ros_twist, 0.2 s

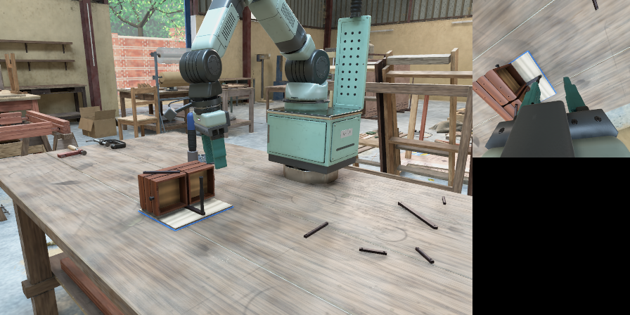R 495 52 166, -13 5 -99, 33 94 0, 49. Camera 1030 668 389, -68 -69 -26, -71 70 -1

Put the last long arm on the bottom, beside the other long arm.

twist: {linear: {x: -0.105, y: 0.204, z: -0.038}, angular: {x: 0.11, y: 0.32, z: 0.46}}
gripper: {position: 0.056}
